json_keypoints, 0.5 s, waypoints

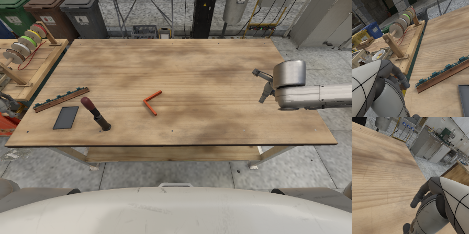R 541 -401 192, 0 0 -100, 71 -70 0, 21, tips 15 25 122, 17 77 123, 7 47 80, -11 44 71. L 512 761 135, 7 -9 -99, -81 -59 0, 38, tips 13 -13 128, 16 -88 130, 7 -47 80, -11 -43 71. Base. Head 0 58. Camera 123 1 691, 53 0 -85, 0 -100 0
{"right": {"points": [541.0, -400.8, 312.4, 526.3, -386.3, 192.4, 555.5, -414.9, 192.3], "thumb": [15.5, 24.9, 122.1], "index": [17.3, 76.7, 123.2], "middle": [6.8, 47.2, 80.0], "ring": [-10.9, 43.6, 71.1]}, "left": {"points": [504.3, 771.1, 254.4, 488.6, 743.6, 135.0, 535.7, 778.1, 135.2], "thumb": [13.0, -13.2, 127.9], "index": [16.3, -88.4, 129.5], "middle": [6.5, -47.2, 80.1], "ring": [-10.9, -43.1, 70.9]}, "base": [0.0, 0.0, 0.000], "head": [0.000, 1.013]}

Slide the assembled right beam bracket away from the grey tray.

{"done": true}
